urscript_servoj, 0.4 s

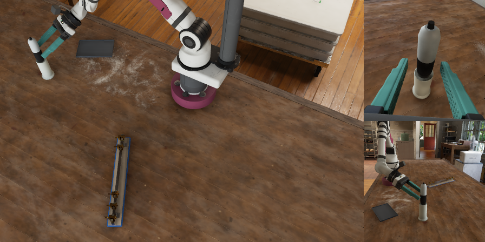R joints 90 50 96 79 60 23, 188 -530 893, 78 -41 -47, -47 -88 0, 52. Camera 763 382 1848, -48 -27 -84, -49 87 -1
servoj([1.5758, 0.8653, 1.6784, 1.3829, 1.0554, 0.4029])
rq_move(88)

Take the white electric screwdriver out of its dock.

servoj([1.5182, 0.9480, 1.5769, 1.4324, 1.0134, 0.4344])
